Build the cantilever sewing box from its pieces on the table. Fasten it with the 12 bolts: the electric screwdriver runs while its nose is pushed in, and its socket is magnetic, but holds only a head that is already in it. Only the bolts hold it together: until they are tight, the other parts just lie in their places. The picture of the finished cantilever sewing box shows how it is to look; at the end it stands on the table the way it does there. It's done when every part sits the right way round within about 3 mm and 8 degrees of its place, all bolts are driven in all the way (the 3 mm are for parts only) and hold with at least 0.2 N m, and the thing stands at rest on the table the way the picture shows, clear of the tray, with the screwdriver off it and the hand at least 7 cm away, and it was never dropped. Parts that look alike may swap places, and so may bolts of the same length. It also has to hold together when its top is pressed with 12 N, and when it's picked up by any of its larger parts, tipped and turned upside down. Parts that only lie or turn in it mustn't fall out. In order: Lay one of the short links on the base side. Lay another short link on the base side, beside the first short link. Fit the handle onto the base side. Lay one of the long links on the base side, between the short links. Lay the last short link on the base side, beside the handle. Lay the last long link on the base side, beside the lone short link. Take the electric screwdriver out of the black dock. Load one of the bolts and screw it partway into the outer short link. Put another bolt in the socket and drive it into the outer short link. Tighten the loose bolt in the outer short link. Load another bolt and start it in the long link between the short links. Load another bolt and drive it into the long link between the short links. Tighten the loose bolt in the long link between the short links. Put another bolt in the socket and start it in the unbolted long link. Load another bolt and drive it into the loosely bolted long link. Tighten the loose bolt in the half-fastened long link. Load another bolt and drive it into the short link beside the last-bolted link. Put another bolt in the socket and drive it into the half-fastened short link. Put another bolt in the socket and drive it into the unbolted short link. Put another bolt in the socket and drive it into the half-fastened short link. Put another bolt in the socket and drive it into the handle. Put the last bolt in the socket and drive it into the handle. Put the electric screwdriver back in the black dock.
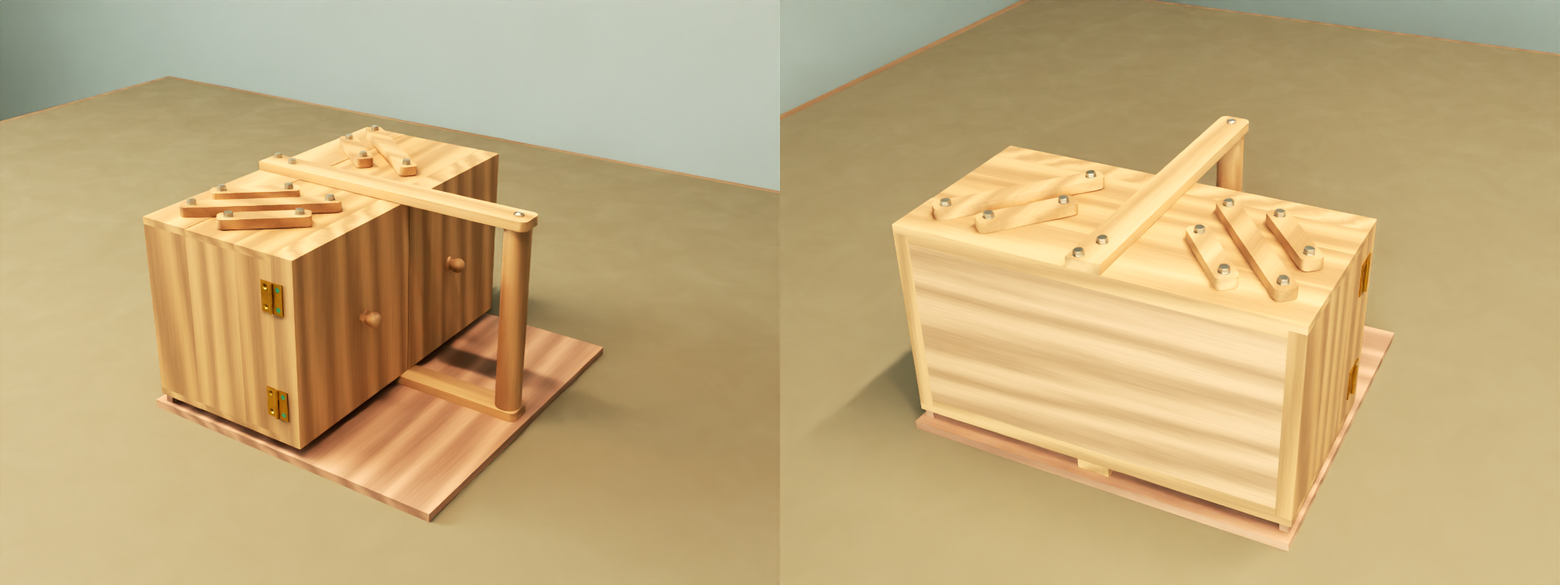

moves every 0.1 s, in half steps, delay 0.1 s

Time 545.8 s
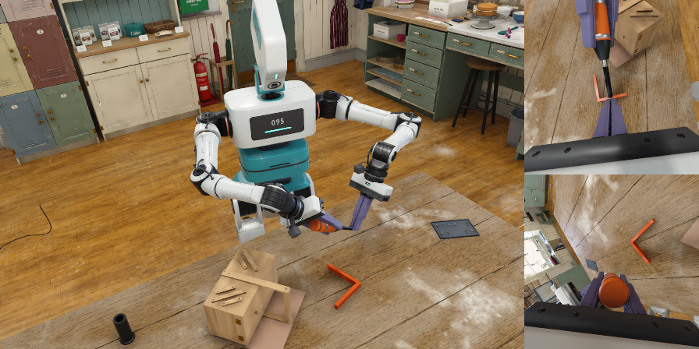C532 R541705491565570530424560525037e444673522 L559721508464589470436500577002e621674593

hold
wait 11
L495496497
L492492494
L489490491
R502502506 L488490489
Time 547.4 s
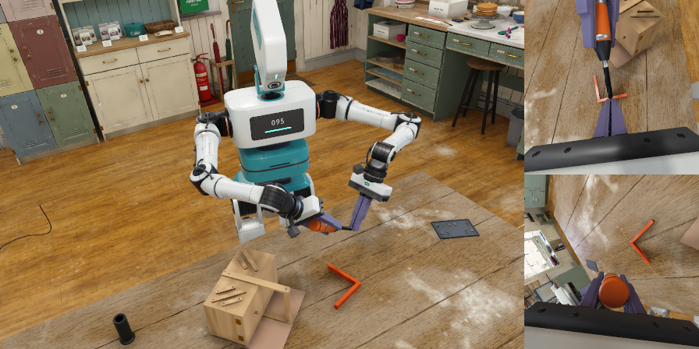C532 R540704490565570529424560525037e443672522 L558721508465589471436499576002e620673591

L492492494
L501498501
L504498504
hold
hold
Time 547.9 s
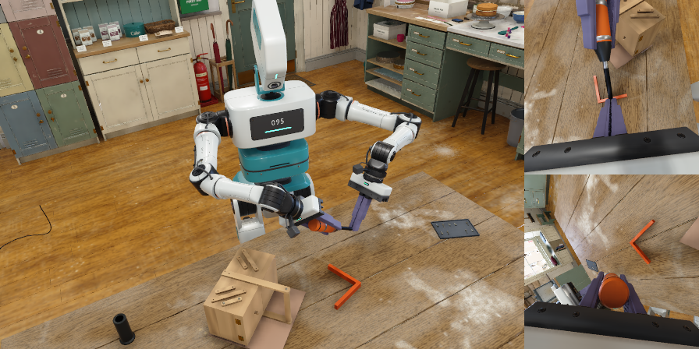C532 R541704491565570529424560525037e443673522 L558721508464589471436500577002e621674592

hold
hold
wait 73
L499500499499500501518
hold
L499498499
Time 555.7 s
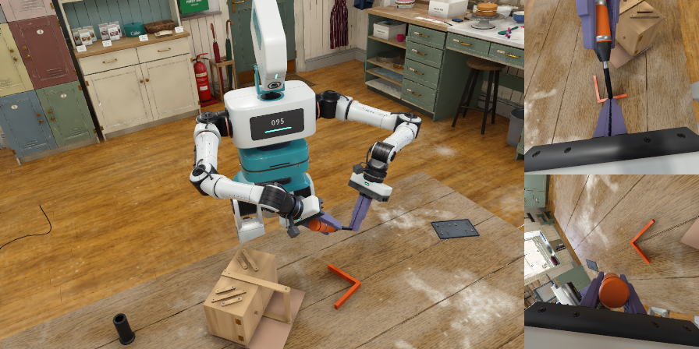C532 R541704491565570529424560525037e443673522 L558721508464589471436499577002e621674592

hold
hold
L500500500
hold
L512502511
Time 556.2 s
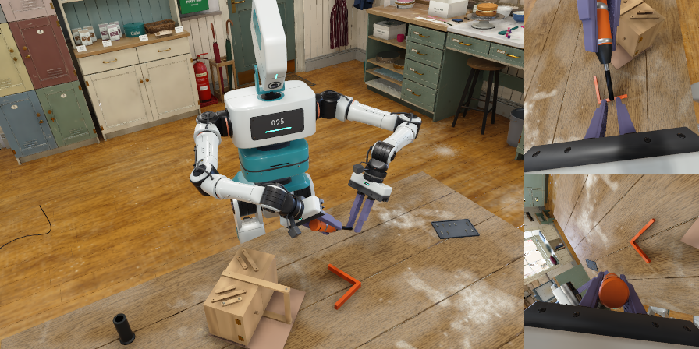C532 R541705491565570530424560525037e443673522 L558721507464588470436500577020e621674592

L526504523
L539508532507488502500
L550512535512474505500
R485496492497500503500 L551514533518462508500
R465494485493500507500 L548516527522454510500e514490531
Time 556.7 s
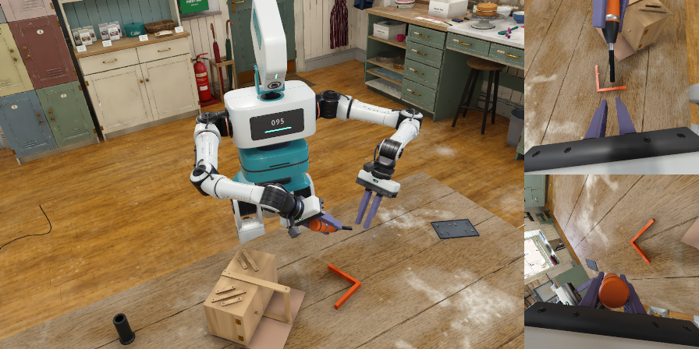C532 R540705491564571529423559525037e443672522 L569723515466590471423491563020e626674602

R441490475488500513500 L547518523524450508500
R420488464483502517500 L548518521524448508500
R409486458482502519500 L547518523522448510500
R405486456482500522500 L545520524522448510500
R405486453482500522500 L547520523521448508500
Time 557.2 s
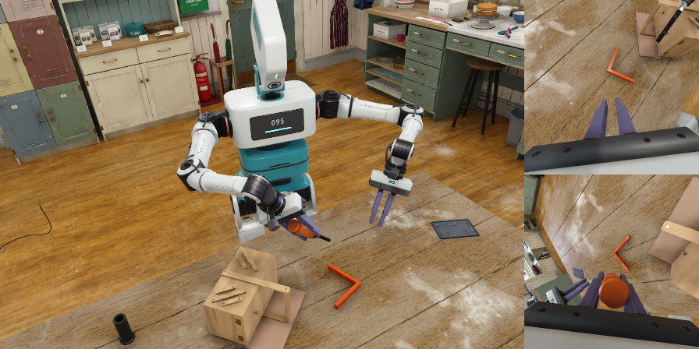C532 R518702481552584517415550517037e432665522 L582729521470592476405474516020e628672609

R405486453482500522500 L547518523519448507500
R405486456482500522500 L547516523521448505500
R407484459480500523500 L546514521521446505500
R405486459480500523500 L546516521519446507500
R402484456482500522500 L550518523518446505503
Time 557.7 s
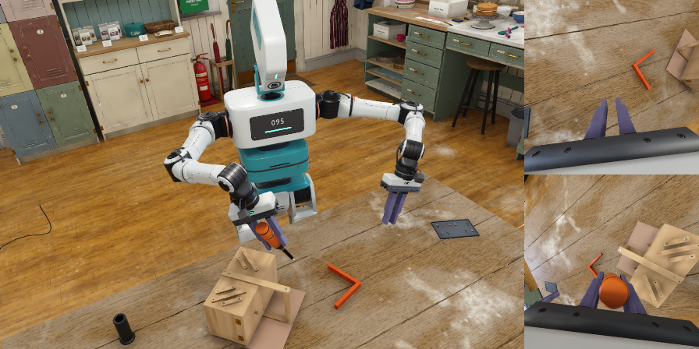C532 R492699468533594500406533509037e423658523 L596733527475595480413469462020e630672615

R402482456482500522500 L548518524517446504500
R405482459483500523500 L545516524517448504500
R406482458483500523500 L547516523517446504497
R406480455483500523500 L547516523515446505500
R406484458485502522500 L547516523514446504500
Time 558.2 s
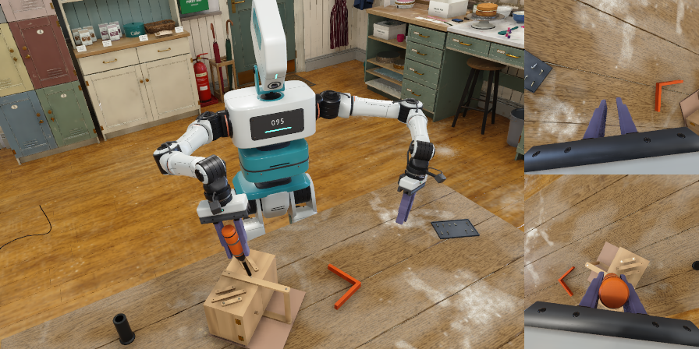C532 R466694456512598484401513505037e416652525 L609738534480597484446475420023e631671620

R414488461485502519500 L547516520515446502506
R430500469486500518500 L548518521515444502500
R449510479491500514500 L548518524514444501500
R471518488495500507500 L548518524514446501500e502492511
R490520498 L547516523511446501500
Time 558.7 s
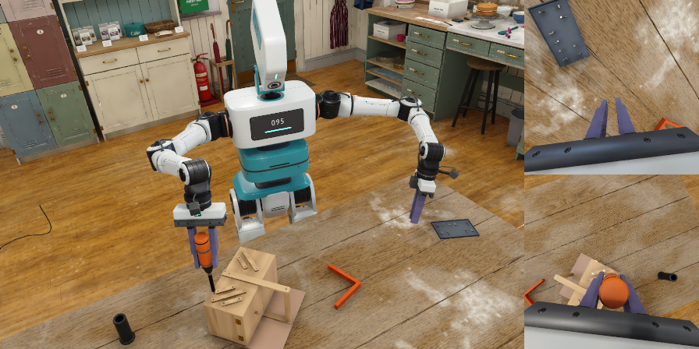C532 R449696448499597474400501505037e411652527 L622743541485598488495488401019e631671623

R499514501 L547514520511444501500
L547518523511444501500
L547518523510444499500
L547516523511444498500
L547516523510444499500
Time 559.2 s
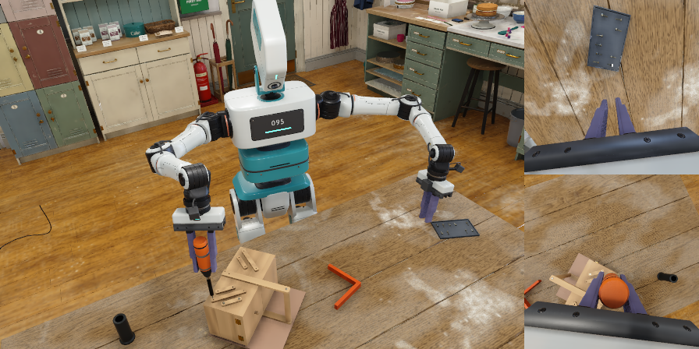C532 R449698448499597474400501505037e410653527 L635748547491599492548498412019e631671626

R501498501499500501500 L544518522509444498500
L547516523507444496500
L548514521507444496503
L546516521507446496500
L543518521507446496500
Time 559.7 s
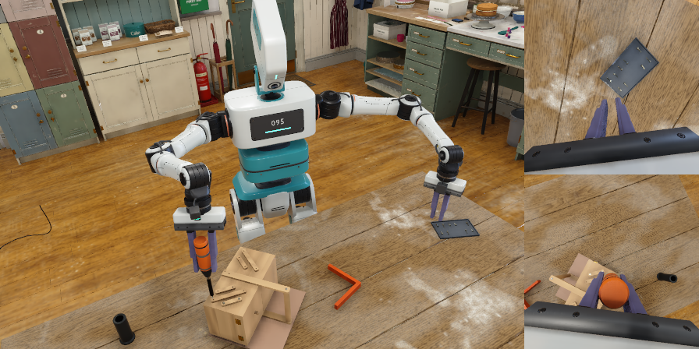C532 R449698448499596474400500505037e410654527 L648752553496600496586502449019e631671627

L543520521504448496500
L540524521504452496495
L532532517504464496500
L519540510503476497500
L510536505501488499505
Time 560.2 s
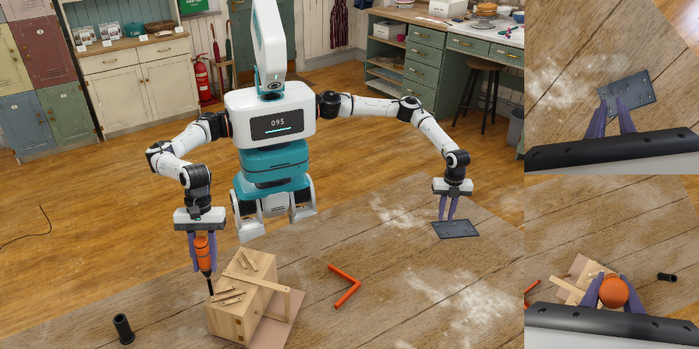C532 R449698448499596474400500505037e410654527 L657760558500600500599500486018e631674626

L503528503500496500515
L500516500
hold
L500500500
L501498501500500500488
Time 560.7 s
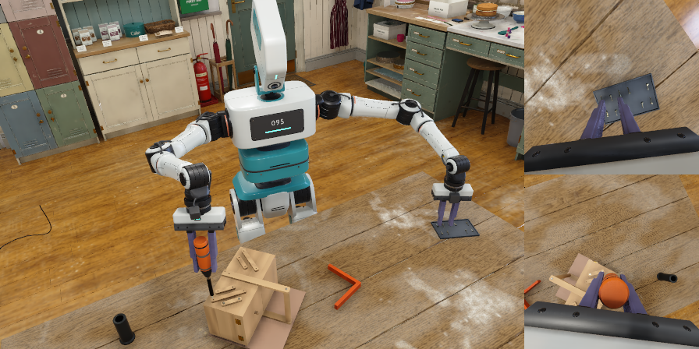C532 R449698448499596474400500505037e410654527 L657764558500600500599500488033e631675625

hold
L500500500
hold
L500500500
hold
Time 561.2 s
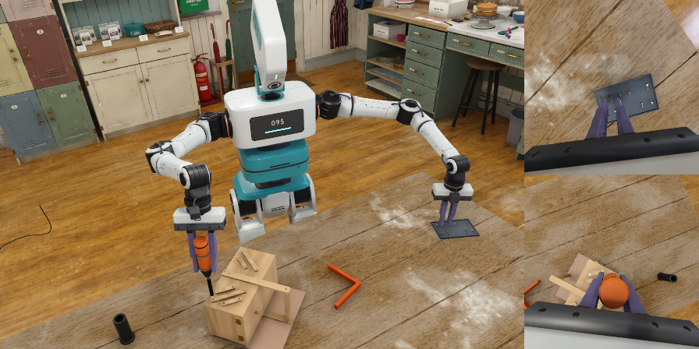C532 R449698448499596474400500505037e410654527 L657764558500600500599500488017e631675625

hold
hold
hold
hold
hold
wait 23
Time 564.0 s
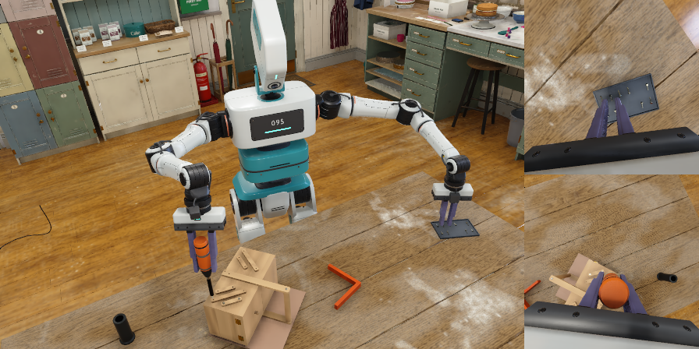C532 R449698448499596474400500505037e410654527 L657764558500600500599500488017e631675625

hold
hold
hold
hold
hold
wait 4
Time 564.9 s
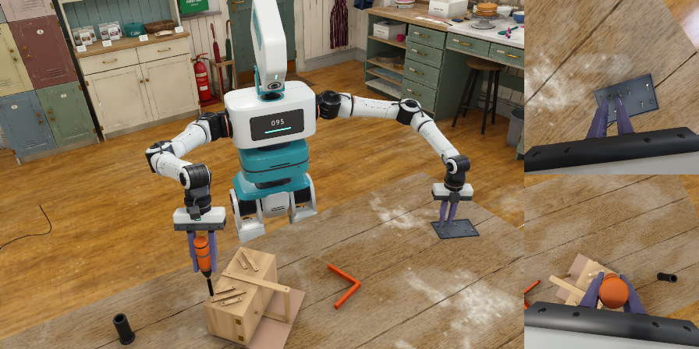C532 R449698448499596474400500505037e410654527 L657764558500600500599500488017e631675625

hold
hold
hold
hold
hold
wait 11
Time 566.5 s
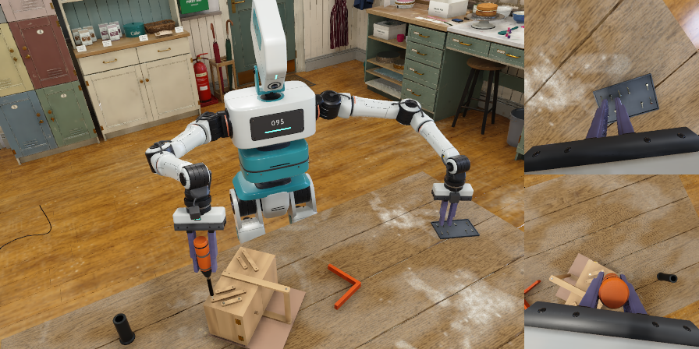C532 R449698448499596474400500505037e410654527 L657764558500600500599500488017e631675625

R501502504
R500508506
R500508503
R499506501
R500504500
R501502501
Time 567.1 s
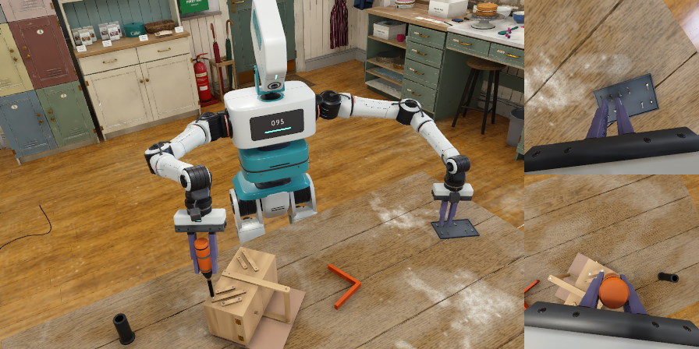C532 R449700449499596474400500505037e409655527 L657764558500600500599500488017e631675625

R500502503
R500502503
R499504501
R499506501
hold
hold
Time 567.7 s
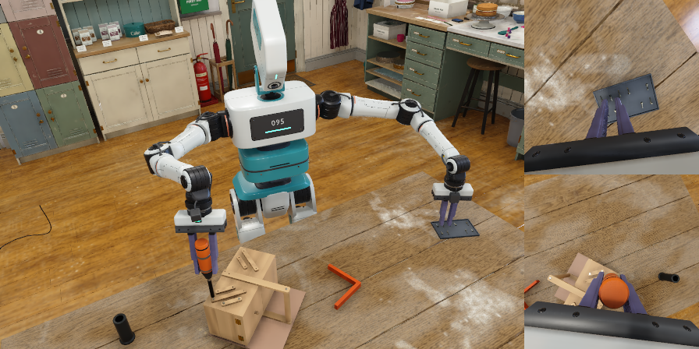C532 R449701449499596473400500505037e408655528 L657764558500600500599500488017e631675625

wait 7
R499502501
R499496501
hold
R500498500
R501498501
R501500501
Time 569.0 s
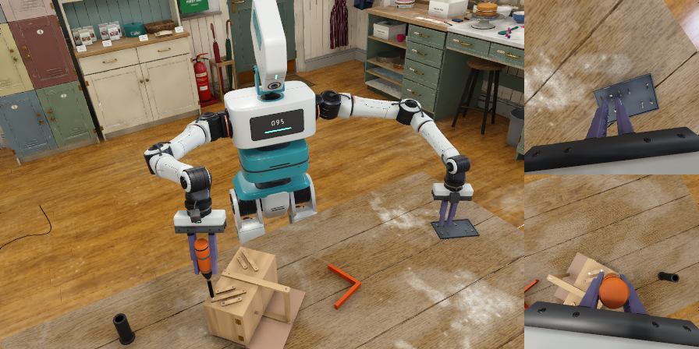C532 R449701449499596474400500505037e409655528 L657764558500600500599500488017e631675625

R500502500
R500502500
hold
R501498501
hold
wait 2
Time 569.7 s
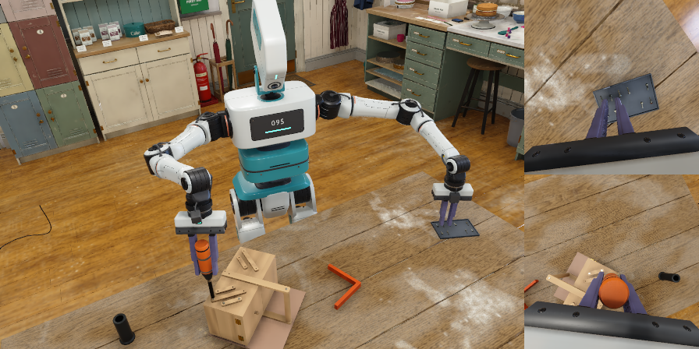C532 R449702449499596474400500505037e408655528 L657764558500600500599500488017e631675625

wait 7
R499498501
R499500501
hold
R501500501
R501502501
hold
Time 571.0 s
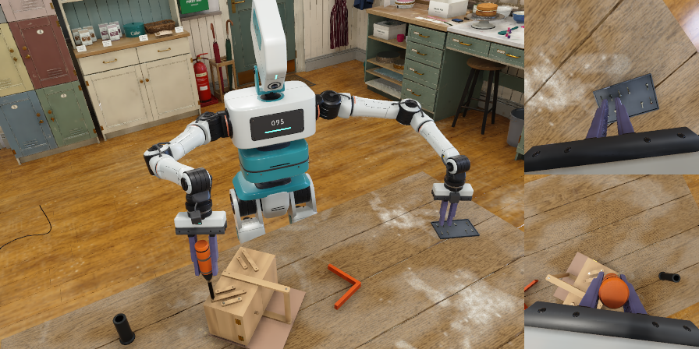C532 R449703449499596473400500505037e408656528 L657764558500600500599500488017e631675625

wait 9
R500498500
R500494497
hold
hold
R501498501
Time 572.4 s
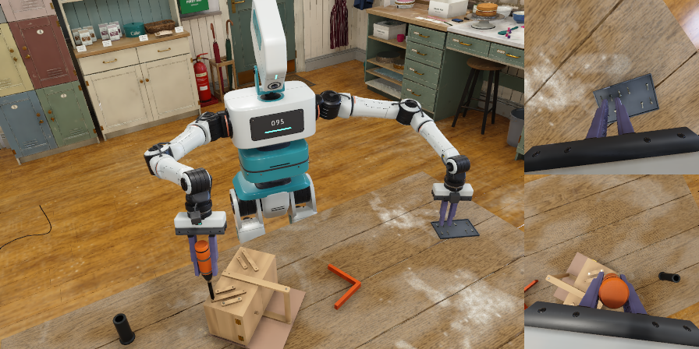C532 R449702449499597474400500505037e409656527 L657764558500600500599500488017e631675625

hold
R501500501
R501500501
R500500500
hold
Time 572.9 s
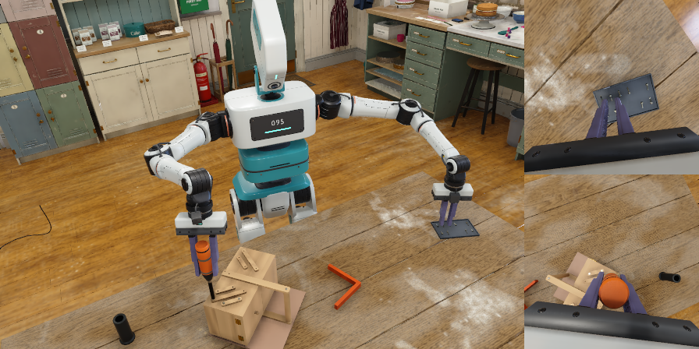C532 R449703449498596473400500505037e408656528 L657764558500600500599500488017e631675625

hold
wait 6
R500502500
R500504500
R500506500
R500510500
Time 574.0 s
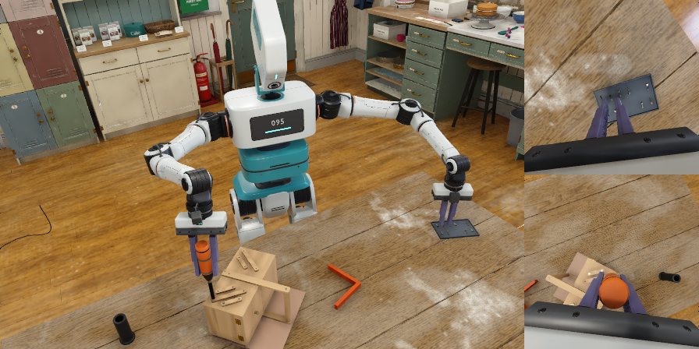C532 R449703449498596473400500505037e408656528 L657764559500600500599500488017e631675625

R500510500
hold
hold
hold
hold
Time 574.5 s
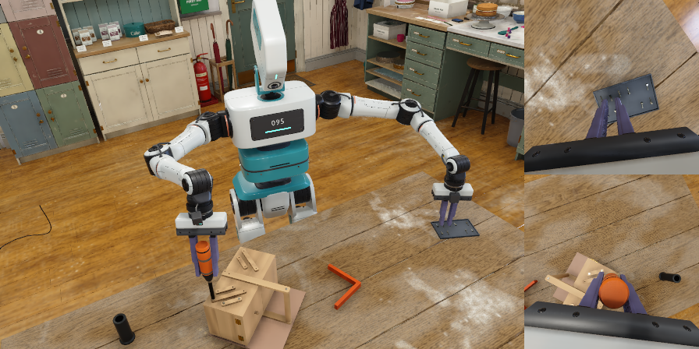C532 R449703449498596473400500505037e408656528 L657764559500600500599500488017e631675625

hold
hold
hold
hold
hold
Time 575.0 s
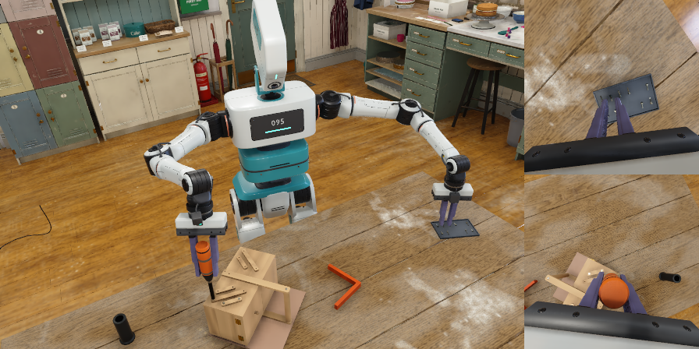C532 R449703449498596473400500505037e408656528 L657764558500600500599500488017e631675625

hold
hold
hold
hold
hold
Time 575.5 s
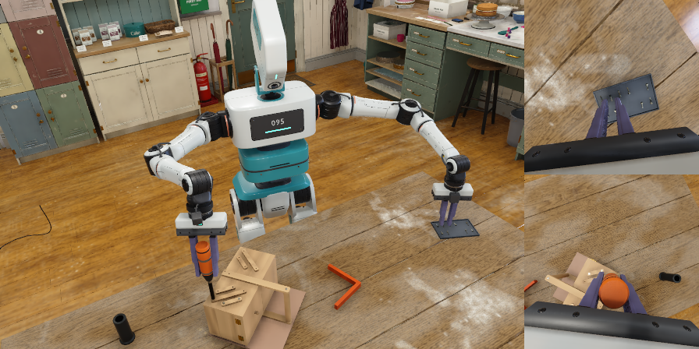C532 R449703449498596473400500505037e408656528 L657764558500600500599500488017e631675625

hold
hold
hold
hold
hold
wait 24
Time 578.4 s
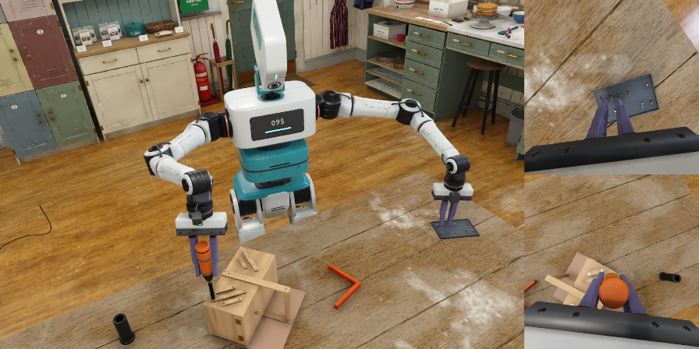C532 R449703449498596473400500505037e408656528 L657764559500600500599500488017e631675625

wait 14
L500500500500500500493
L500504500
L501510499
L501512499
L501510499
L500510500
L499510499
